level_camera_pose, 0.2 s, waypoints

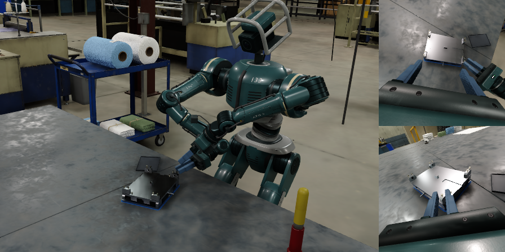R -15 743 1506, -84 33 -43, -45 0 89, 17. L 14 608 1350, -61 74 27, 40 0 92, 90. Base. Camera 816, 1 34 94, 100 -3 0
R496686627416533457455500589017 L504652587439574527540500592090 B500500500

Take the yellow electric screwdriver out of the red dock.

R498684627416533457455500589017 L504652587439575527540500592090 B500501500
